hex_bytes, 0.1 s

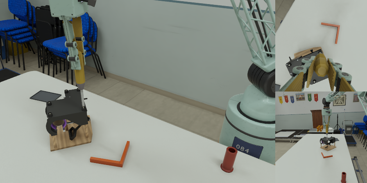R -210 319 778, 3 100 -2, -18 -2 -98, 31. Base. Camera 1461, 1 49 87, 100 -2 0

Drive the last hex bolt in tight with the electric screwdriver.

8017FF818800800800FFF800800800
